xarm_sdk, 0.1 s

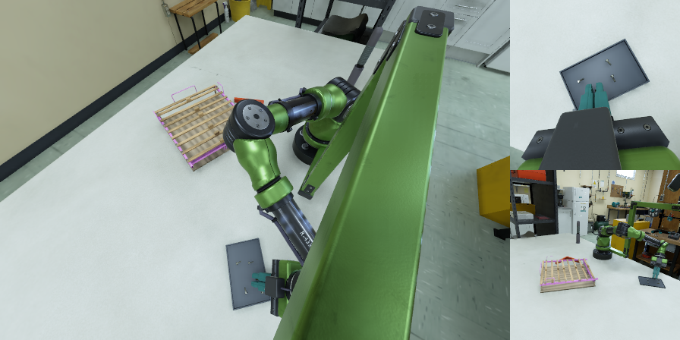R -16 474 29, 54 24 -80, 41 -91 0, 6. Camera 12 444 528, 23 -41 -88, -87 -49 0
arm.set_servo_cartesian([-16.4, 473.9, 29.1, 180.0, -36.5, 24.3])
arm.set_gripper_position(56)

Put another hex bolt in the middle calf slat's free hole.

arm.set_servo_cartesian([6.4, 477.7, 56.1, 179.3, -40.0, 26.2])
arm.set_gripper_position(34)
